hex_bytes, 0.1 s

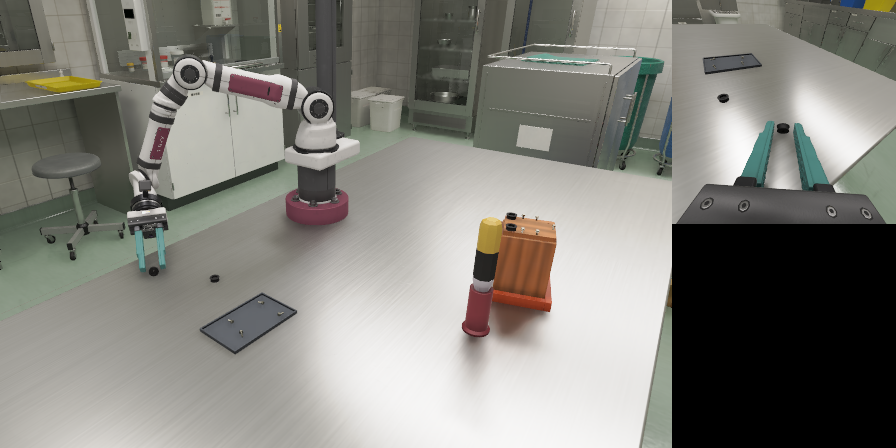R -390 509 878, 29 47 -83, -94 0 -33, 28. Camera 530, 0 43 90, 100 0 0

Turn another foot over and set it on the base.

8137FE7FD80373280DA63
